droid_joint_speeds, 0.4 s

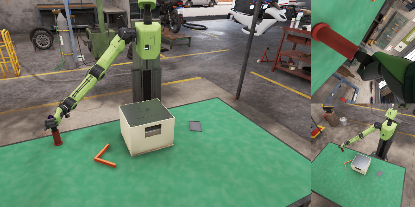R joints 35 37 26 18 -59, 626 -661 153, 45 -89 -7, 89 45 -3, 0, tips 35 64 102, 20 38 67, 5 37 66, -10 34 60. Torso joints 727. Base. Camera 1662 -170 846, -86 12 -49, 14 99 1

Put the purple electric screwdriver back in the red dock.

[-0.01, 0.01, 0.02, -0.01, 0.01, 1.00, 0.000, 0.000, 0.000, 0.000, 0.000, 0.000, 0.000, 0.000, 0.000, 0.000, 0.000, 0.000, -0.006, 0.000, 0.000, 0.000]
